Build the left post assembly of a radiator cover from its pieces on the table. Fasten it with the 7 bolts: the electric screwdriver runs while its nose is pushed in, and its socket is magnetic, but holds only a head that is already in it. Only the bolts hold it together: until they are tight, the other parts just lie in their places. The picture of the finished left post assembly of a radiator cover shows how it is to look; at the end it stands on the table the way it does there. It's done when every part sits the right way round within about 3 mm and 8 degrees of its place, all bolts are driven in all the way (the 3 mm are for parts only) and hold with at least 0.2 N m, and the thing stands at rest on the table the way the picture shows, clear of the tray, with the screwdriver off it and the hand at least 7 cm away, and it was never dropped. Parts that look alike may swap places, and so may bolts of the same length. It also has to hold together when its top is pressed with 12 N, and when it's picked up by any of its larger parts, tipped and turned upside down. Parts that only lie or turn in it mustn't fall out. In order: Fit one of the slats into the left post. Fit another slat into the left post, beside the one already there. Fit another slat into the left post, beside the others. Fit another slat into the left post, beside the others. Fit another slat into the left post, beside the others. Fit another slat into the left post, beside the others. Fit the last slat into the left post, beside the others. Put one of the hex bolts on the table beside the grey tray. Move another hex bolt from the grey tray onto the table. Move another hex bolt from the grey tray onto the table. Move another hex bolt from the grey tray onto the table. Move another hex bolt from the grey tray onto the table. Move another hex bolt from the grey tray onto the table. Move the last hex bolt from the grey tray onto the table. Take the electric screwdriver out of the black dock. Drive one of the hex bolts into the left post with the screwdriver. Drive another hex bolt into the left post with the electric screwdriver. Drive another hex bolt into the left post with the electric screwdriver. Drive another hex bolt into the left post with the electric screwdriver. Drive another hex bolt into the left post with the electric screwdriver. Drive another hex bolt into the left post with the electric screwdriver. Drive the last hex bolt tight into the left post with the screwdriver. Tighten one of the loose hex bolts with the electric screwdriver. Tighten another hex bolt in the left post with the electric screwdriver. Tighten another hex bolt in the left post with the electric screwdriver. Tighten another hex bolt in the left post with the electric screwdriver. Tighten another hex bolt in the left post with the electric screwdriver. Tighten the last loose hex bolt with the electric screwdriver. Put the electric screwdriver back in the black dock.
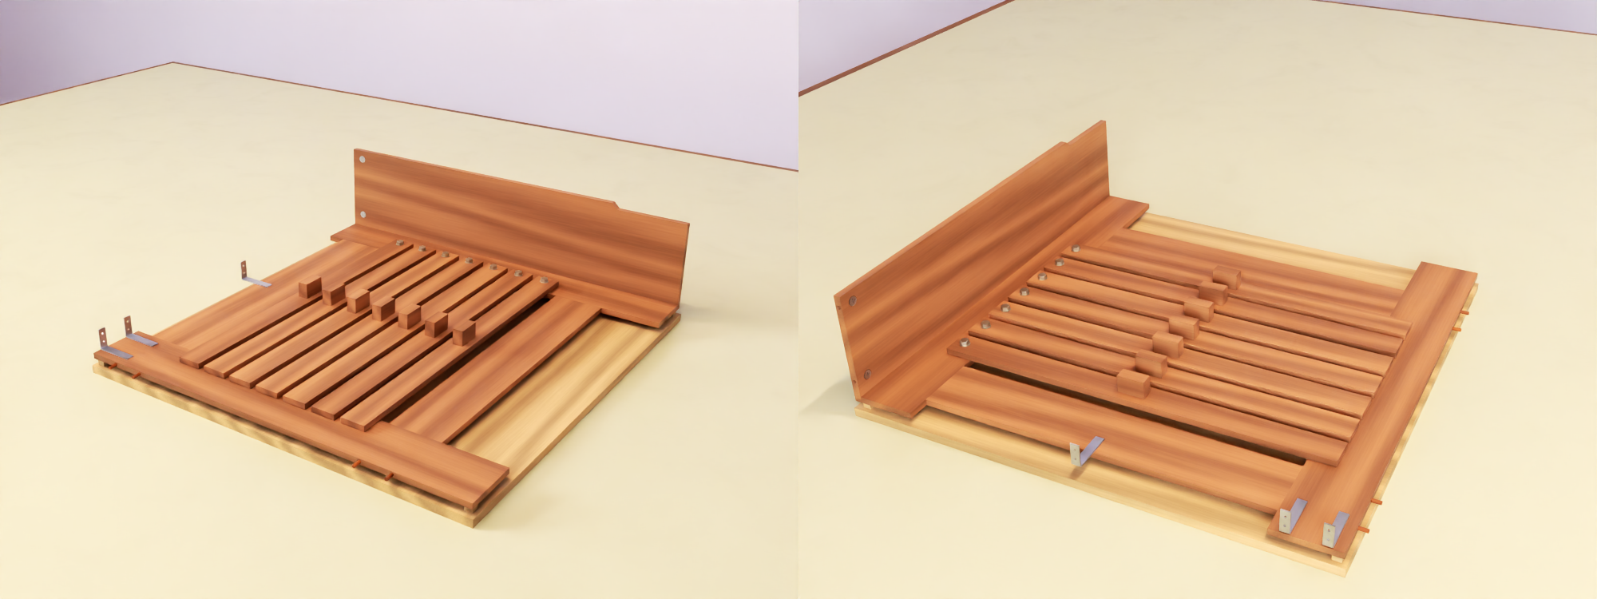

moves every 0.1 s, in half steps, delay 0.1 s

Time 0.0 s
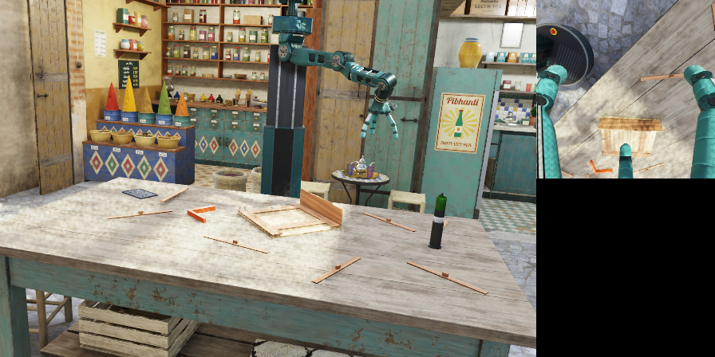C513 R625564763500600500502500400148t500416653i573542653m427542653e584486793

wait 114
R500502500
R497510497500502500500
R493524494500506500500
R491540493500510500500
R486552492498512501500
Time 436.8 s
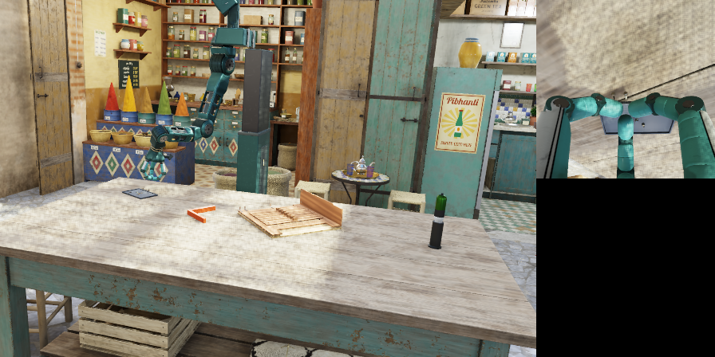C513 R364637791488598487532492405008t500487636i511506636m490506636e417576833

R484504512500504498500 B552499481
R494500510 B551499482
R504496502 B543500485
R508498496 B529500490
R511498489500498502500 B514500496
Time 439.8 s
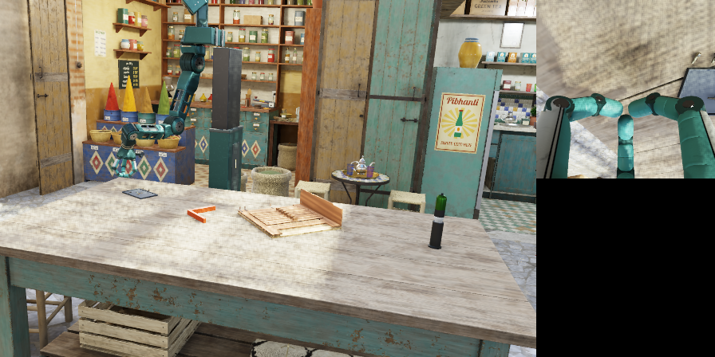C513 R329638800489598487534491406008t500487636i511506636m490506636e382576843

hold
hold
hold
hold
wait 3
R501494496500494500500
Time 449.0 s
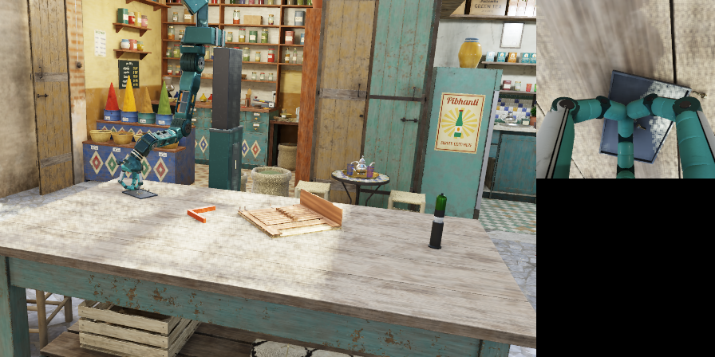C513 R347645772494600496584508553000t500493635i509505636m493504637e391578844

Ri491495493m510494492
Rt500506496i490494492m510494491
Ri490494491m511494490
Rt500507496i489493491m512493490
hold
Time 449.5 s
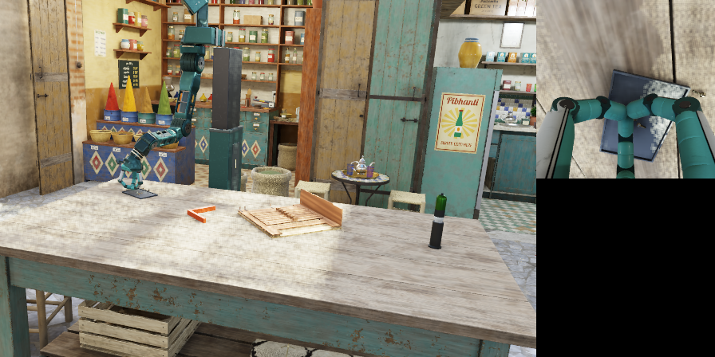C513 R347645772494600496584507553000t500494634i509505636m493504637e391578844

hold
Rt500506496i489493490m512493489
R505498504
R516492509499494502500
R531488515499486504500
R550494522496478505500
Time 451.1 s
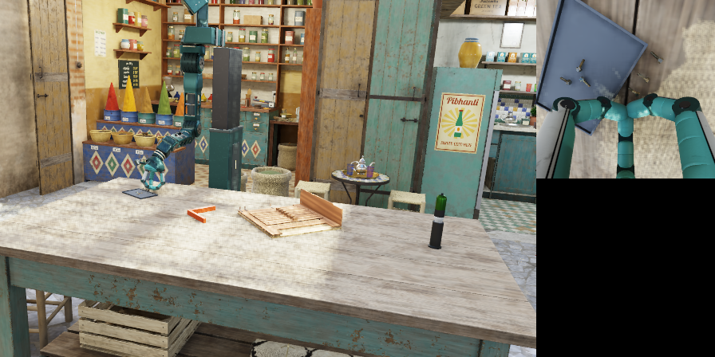C513 R367647784489598486563518576000t500494634i509505637m493504637e402582868

Rm512494488
Rm512494488
Rm512494488
Rm512494488
Rm513494488
Rm513494488
Rm513494488
R500502500m513494488
R500508500m513494488
R500510500m513494488
R498508499m513494488
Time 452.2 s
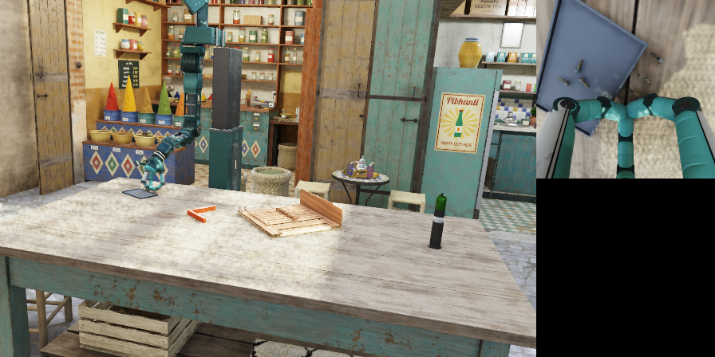C513 R367648784489598486563518576000t500494634i509505637m493504637e402582868

R500506500m513494488
R499504502m513494488
Rt500502499i494496495m507497494
Rt500501500i499500500m501500500
Rt500499500i501500500m499500500
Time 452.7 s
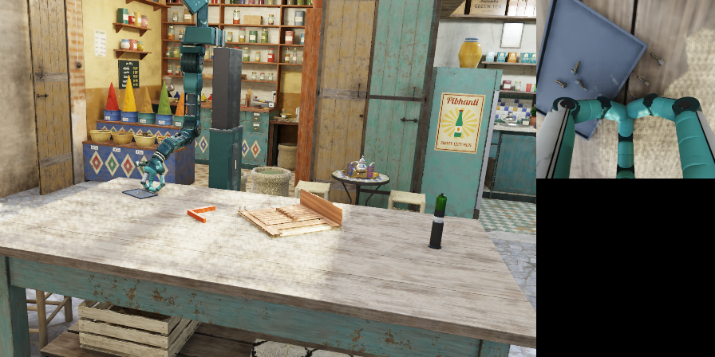C513 R367649784489598486563518576000t500494634i509505637m493504637e402582868

Rt500498500i502501500m498501500
Rt500497500i503501500m497501500
Rt500496501m496502500
hold
Rt500497501
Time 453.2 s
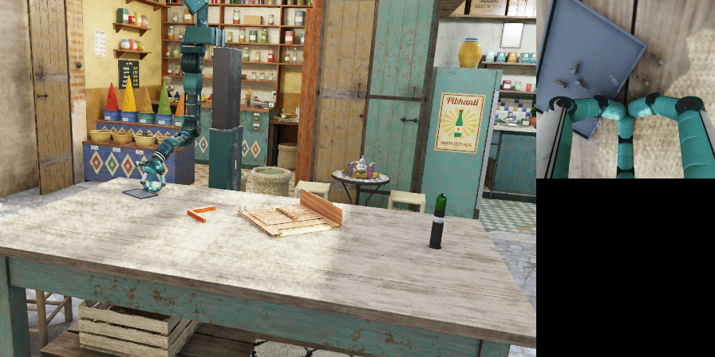C513 R367649784489598486563518576007t500490635i511507637m489506637e402582868

Rt500498501
R502496499m500500499
R502490499t500499501
R502484501
R499478502
R500468500
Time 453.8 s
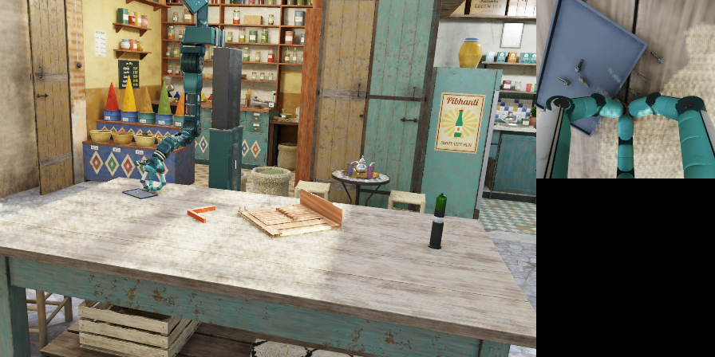C513 R368647784489598486563518576009t500487636i512507637m489506636e402582868

R502466501
R502472501
R499482502
hold
hold
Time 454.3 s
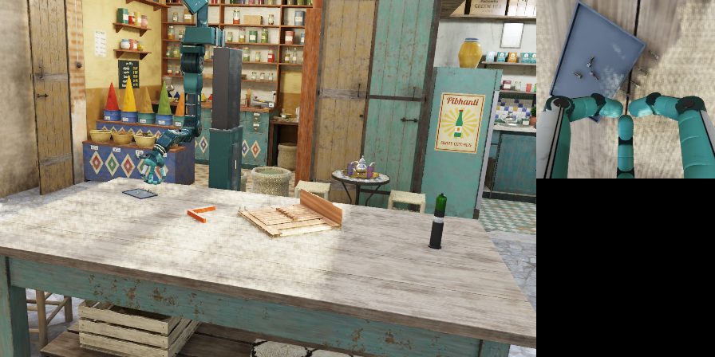C513 R368640784489598486563518576009t500487636i512507637m489506636e402582869

hold
hold
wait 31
R499496498502506499500
R495490495504516495500
R492492492504528493500
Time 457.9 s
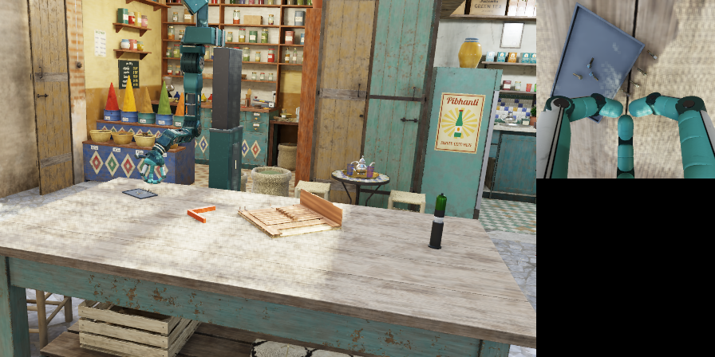C513 R367639784490599488567515573009t500487636i512507637m489506636e402582867

R487498488505540491500
R485502486505548489500
R482500483503554488500
R483498481505558491500
R483498479505558491500
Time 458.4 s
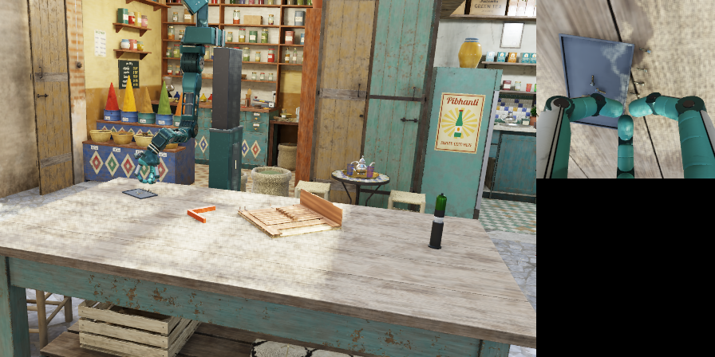C513 R363639780496600495593505536009t500487636i512507637m489506636e398581853

R485500479504558493500
R486500482506558493500
R488498484506558493500
R487498486505558495500
R489500487505558495500
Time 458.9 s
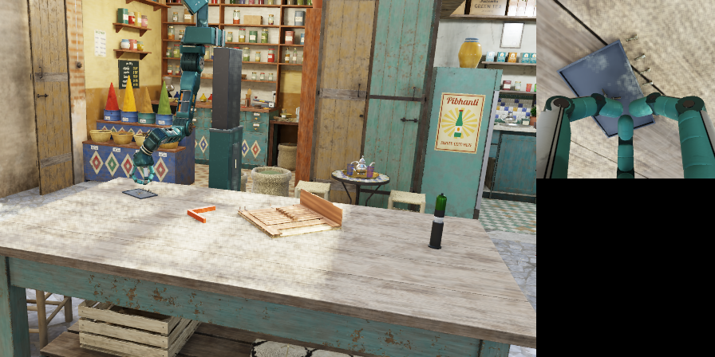C513 R360639776501600499599499487009t500487636i512507637m489506636e394577839

R492498485505556495500
R493496488505556495500
R493496490503552497500
R493498494503546497500
R492498498505538497500
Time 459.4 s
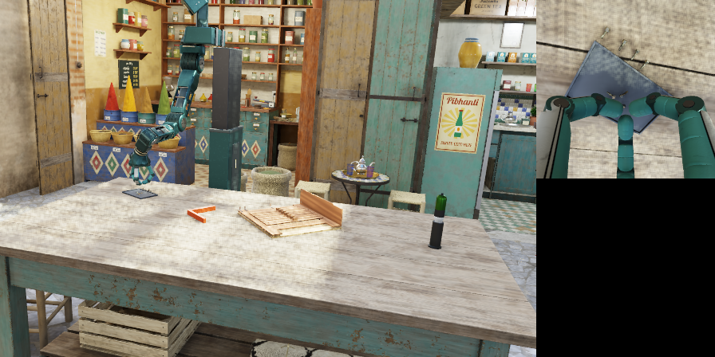C513 R358638773505600502580497440009t500487636i512507637m489506636e389569824

R494506498504526499500
R497516497502516501500
R499514498502508501500
hold
hold
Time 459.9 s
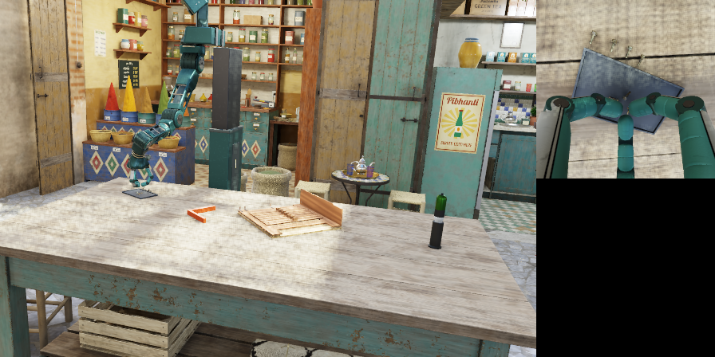C513 R357641772506600504568499427009t500487636i512507637m489506636e385564817

hold
hold
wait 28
R500506500
R501512502
R501518502
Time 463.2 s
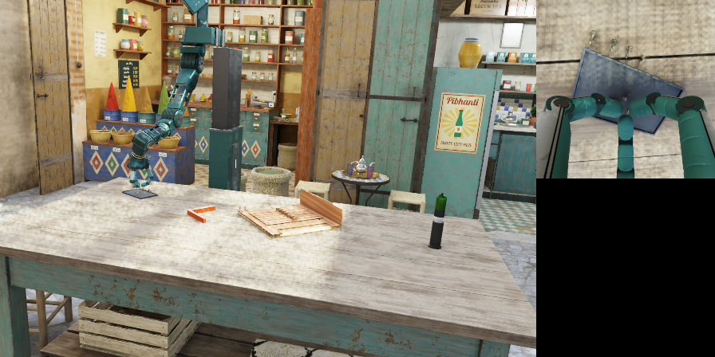C513 R357642772506600504568498427009t500487636i512507637m489506636e385564817

R499522502
R498524499
R500526500
R500522500
R502516501
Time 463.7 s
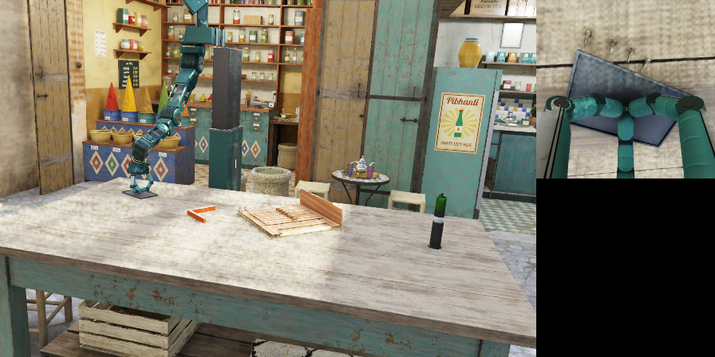C513 R357648773506600504568498427009t500487636i512507637m489506636e384561813

R501510498
R500508500
R500506500i500500501
hold
Ri501501502
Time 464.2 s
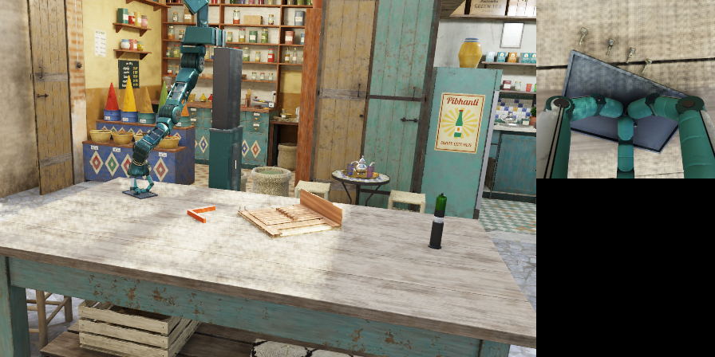C513 R357649772506600504568498427008t500487636i510506634m489506636e383559811

Rt500501500i501501503m500500501
Rt500505500i498499502m504498500
hold
Rt500505500i498499502m500500501
Rt500499500i498499502
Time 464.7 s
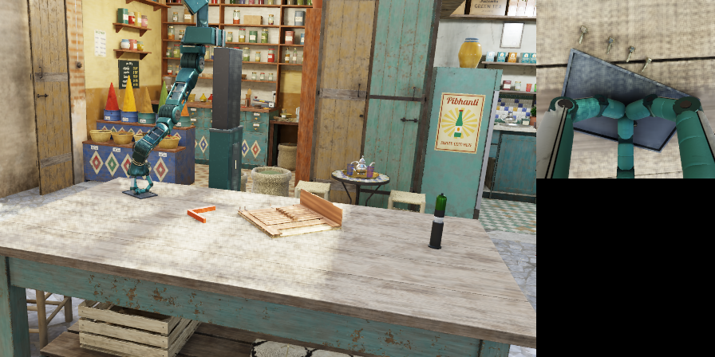C513 R357649772506600503568498427003t500491637i508504634m491505637e383559811

Ri498499502m499501500
Ri498499502
R499504502i498499503
R499500502500500500500t500502499i502501502m502499499
R499496502t500504497i499499499m505497496
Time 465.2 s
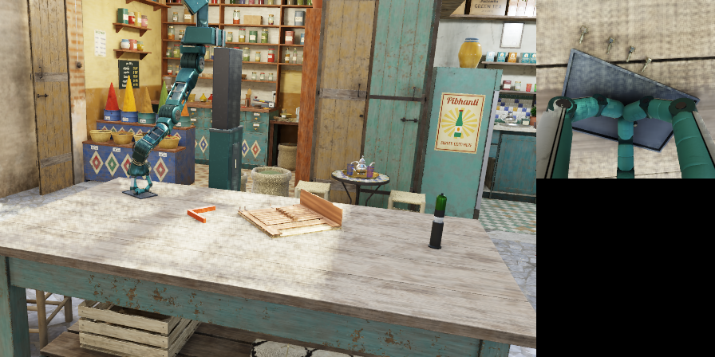C513 R357649772506600503568498427002t500489637i505503634m489506637e383559812

R499490502t500505497m506497496
R499484502
R499482502i497498498
R499484502t500504497i496498497m505497496
R499488502t500505497i495497497m506497496
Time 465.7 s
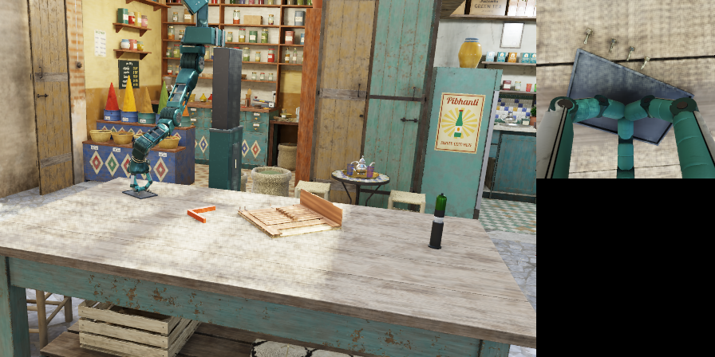C513 R357646772506600503568498427001t500491636i506503635m491505635e384562815

R499492502i494497496m507496495
Rt500506496
Ri493496495m508495495
Rt500507495i492496494m509495494
Ri492495494m509495493
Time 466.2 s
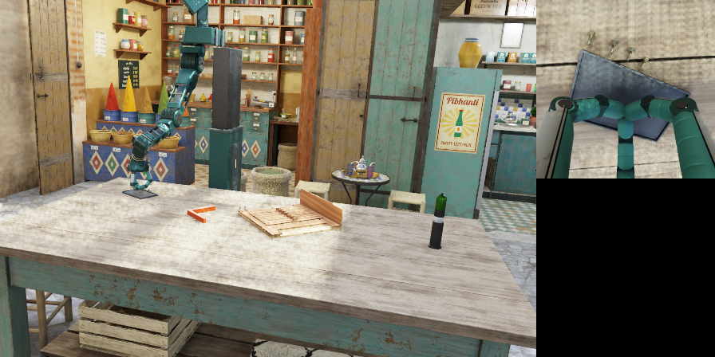C513 R357644773506600503568498427000t500491636i506503635m492505636e385563816

Rt500508494i491495493m510494492
Rm511494491
Ri490494492
R501498498498502499500
R504494495494510500500
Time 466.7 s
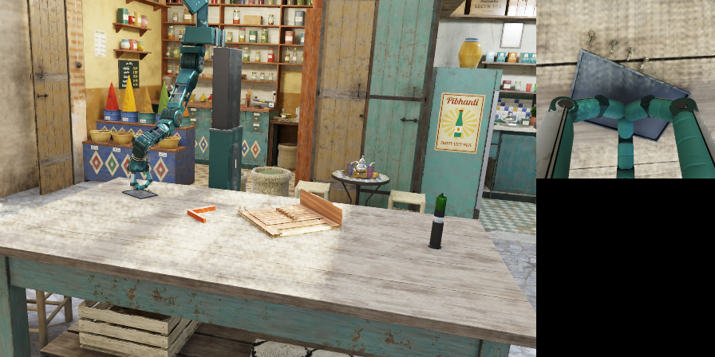C513 R357644772506600503568498426000t500491636i506503635m492505636e385563816

R505492491489520501500
R503496488485528500500
R502498484484536500500
R501498482482544499500
R501498482479546500500m511494490
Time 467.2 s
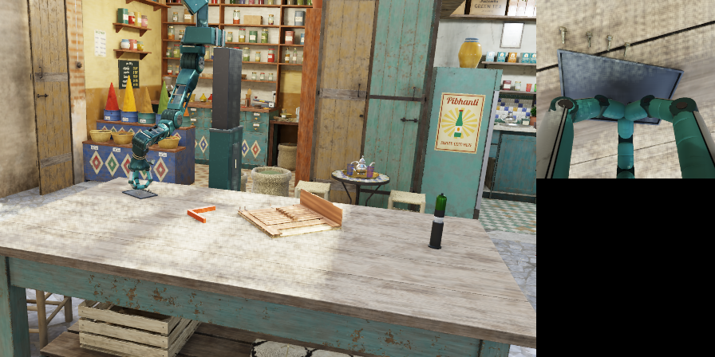C513 R358643769505599490548489413000t500491636i506503635m492505636e385565819

R502498484479548500500
R504498487480548498500
R502496486480548498500
R500496485482548499500
R500496485482548497500
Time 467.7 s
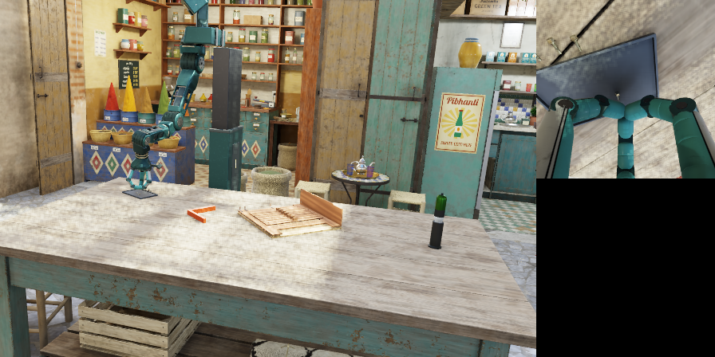C513 R358642764496596471506471404000t500491636i506503635m492505636e385568823

R501496488482548497500
R503496488481550495500
R508498492481550493500
R512498495484548491500
R513498499486548490500i491495493
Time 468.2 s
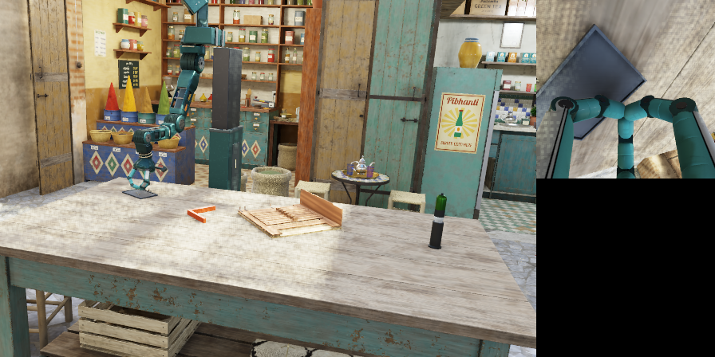C513 R359641760483590460462457418000t500491636i505503635m492505636e386571829

R513498506489548487500
R515502514492548483500
R517504519493548481500
R518506526495548482500
R515504529499548483500
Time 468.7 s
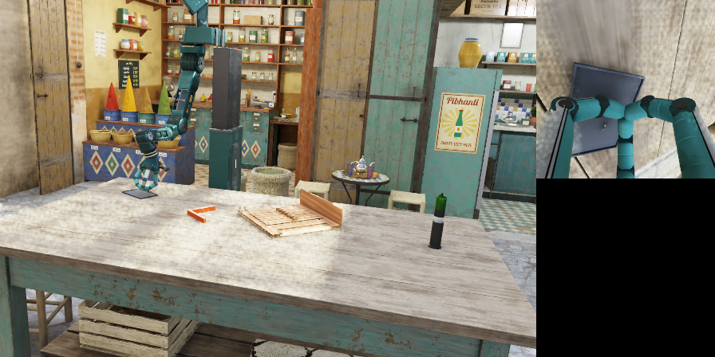C513 R363642764478590462425460448000t500491636i505503634m492505636e388575836

R512504530501548482500m512494490
R512504530503548480500
R514506531503548480500
R514506531505548481500
R516506533507546481500
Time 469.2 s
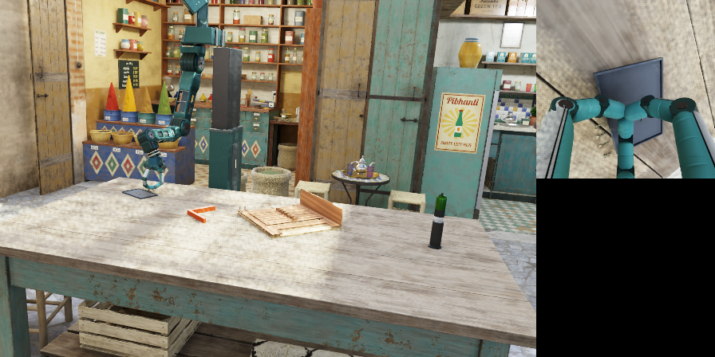C513 R367643773480595476403477491000t500491636i506503635m492505636e390578845

R517502530507540483500
R516504525504536485500i491495494
R513508520504530487500
R510512517505522489500
R507516510504514493500t500508493
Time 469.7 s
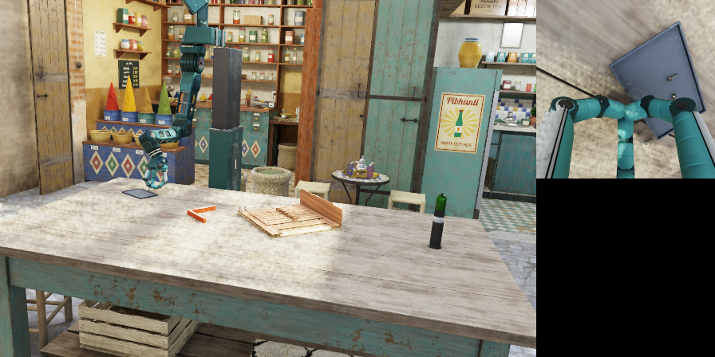C513 R371645779487598486402490520000t500491636i505503635m492505636e392580849

R503518505501508496500
R501510502
hold
Rm512493489
hold
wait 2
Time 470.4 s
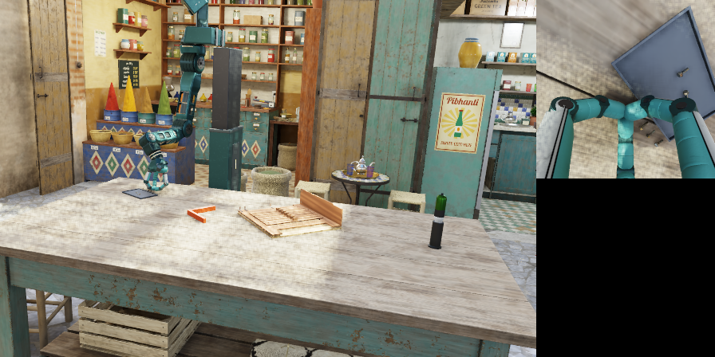C513 R372647781489599487403492524000t500491636i506503635m492505636e392580850

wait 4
R500502500
R501506498502500501500
R501508498i491496494
R501508498
R501506498499500502500
hold
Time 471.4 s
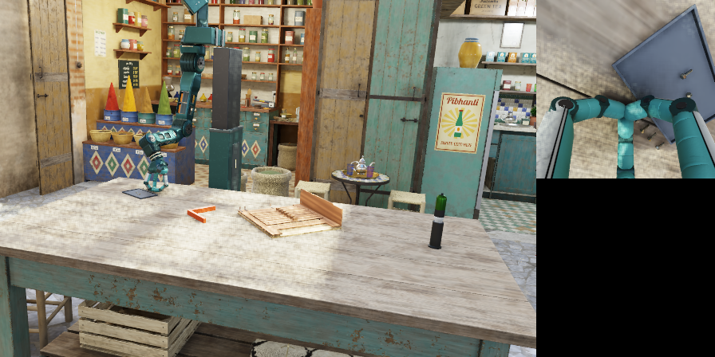C513 R372649780488599488403491524000t500491636i506503635m492505636e392580849

R500502500t500506495i494497496m509495492
Rt500502499i498499499m503498498
Rt500499500i501500500m499500500
Rt500498500i501501500m499501500
Rt500497500i502501500m498501500
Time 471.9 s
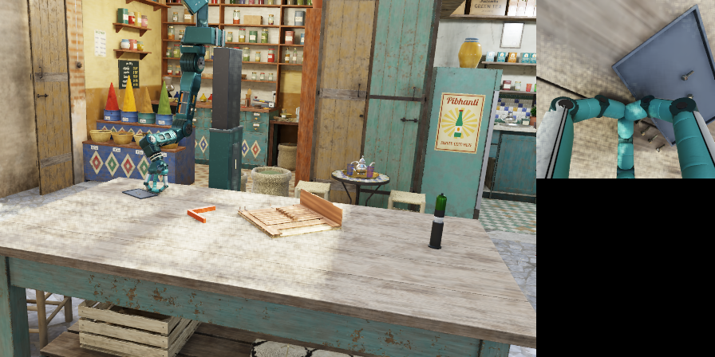C513 R372649780488598488403491524001t500491637i506503635m491505636e392580849

Rt500497500i504502500m498501500
Ri504502501
hold
R500498500i502501501
R500496500
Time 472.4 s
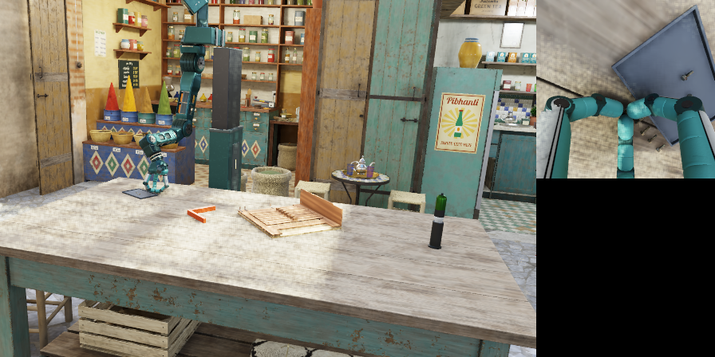C513 R372649780488598488403491524008t500487637i510506635m489506636e392580849

R500494500
R500488500
R500480500
R502472499i500500501
R502468499
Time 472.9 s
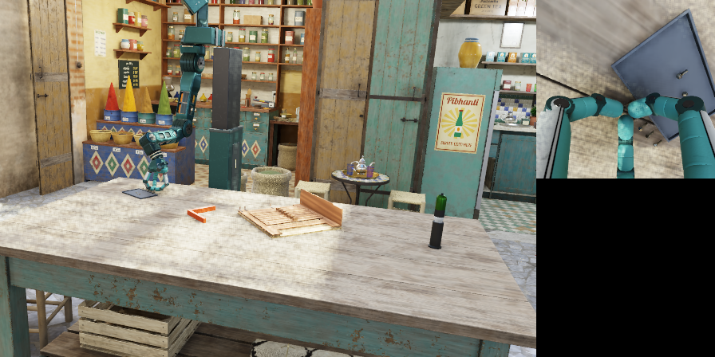C513 R372646780488598488403491524008t500487636i511506636m489506636e392580850

R502472501
R500480500
R500490500
hold
hold
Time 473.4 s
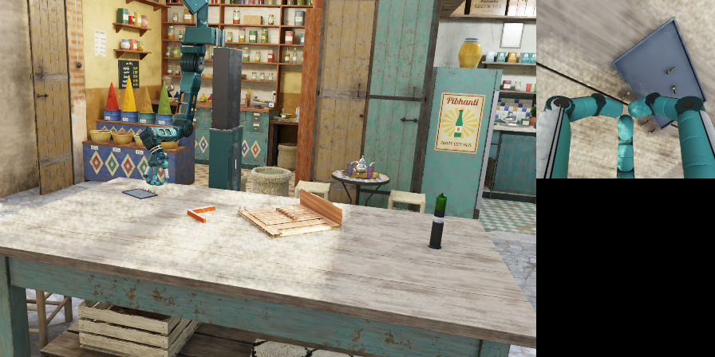C513 R372640780488598488403491524008t500487636i511506637m489506636e393580850

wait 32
R498496499500504500500
R494488498500512500500
R491486495501522498500
R487492494499534498500
R484496491499544498500
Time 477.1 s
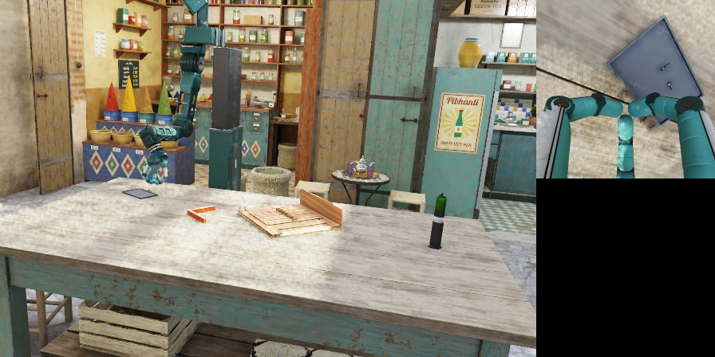C513 R371638779487599490407492536008t500487636i511506637m489506636e393580850

R482498489499552496500
R481498486498554493500
R480500488498556493500
R480498488498556493500
R480498490495554495500
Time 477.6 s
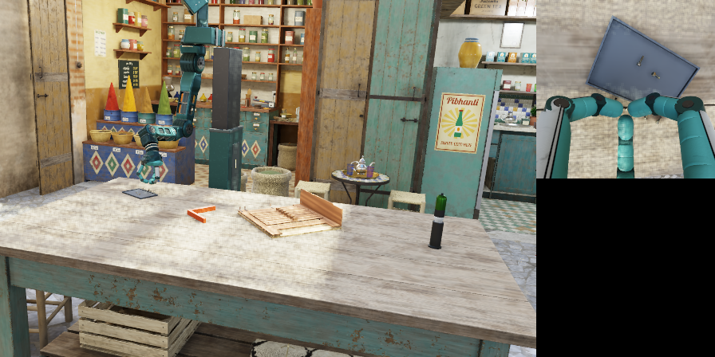C513 R366638776489599495435496576008t500487636i511506637m489506636e392580850

R478498490495554495500
R478500490495556495500
R476498489493556494500
R477500492494554492500
R477500492496552493500
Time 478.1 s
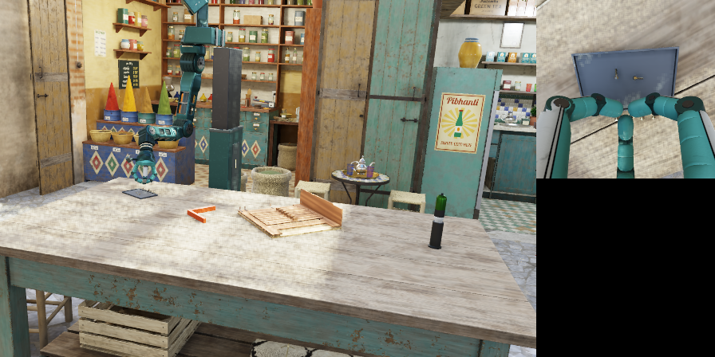C513 R360637773493600495481503598008t500487636i511506637m489506636e393580851

R481500493496548493500
R485502494494542492500
R487504494493536494500
R489508495495528496500
R491516493497518497500
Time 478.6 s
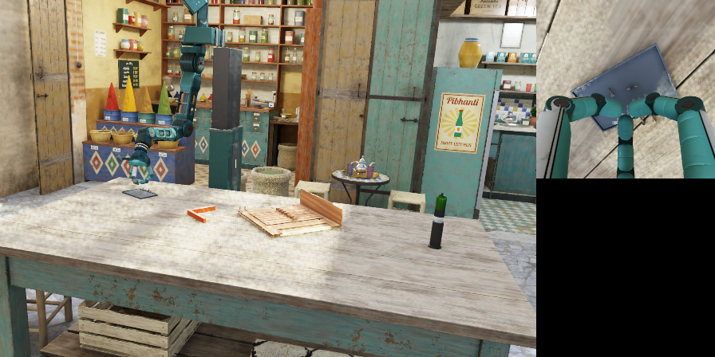C513 R355638772498600493518507598008t500487636i511506637m489506636e392580851

R495518495499510498500
hold
R500502500
R500500500499500502500
hold
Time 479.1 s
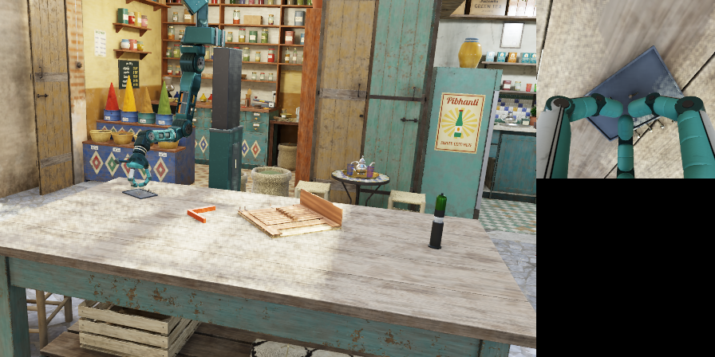C513 R354641771499600492528508596008t500487636i511506637m489506636e392580850

hold
hold
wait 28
R500506500
R498514499500502500500
R498520499
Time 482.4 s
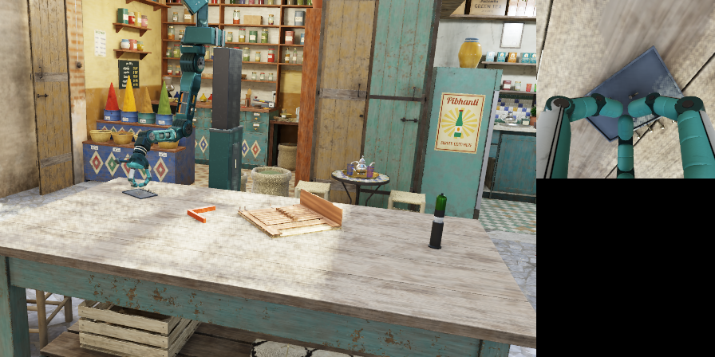C513 R354642771498600492528509596008t500487636i511506637m489506636e392580850

R500522500
R499522502
R501522502
R501518502500502500500
R501514502
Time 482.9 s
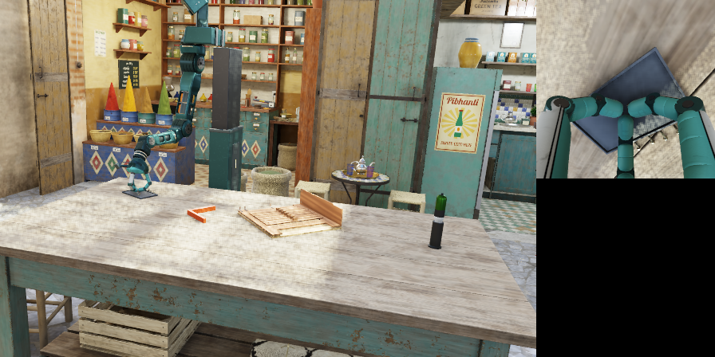C513 R354647771498600492528509595008t500487636i511506637m489506636e392580849

R500510500
R499508502i501501501
R501506502500500500500
R502506501i503502503
hold
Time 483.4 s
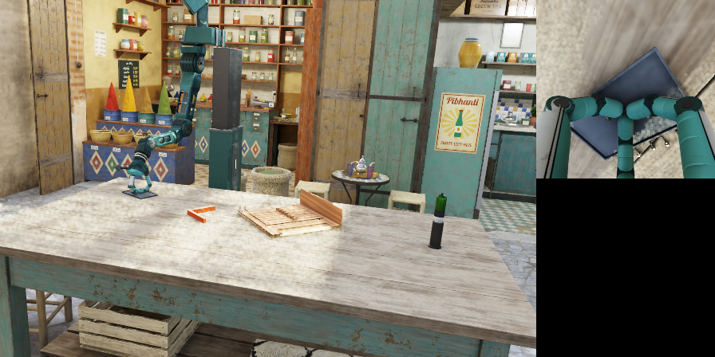C513 R354649771498600491529509595007t500487636i509505634m489506636e392580849

Rt500503500i500500503m503498500
Rt500505500i498499502m504498500
Rt500505500m504498500
Rt500499500i498499502m504498500
Rt500499500m500500499
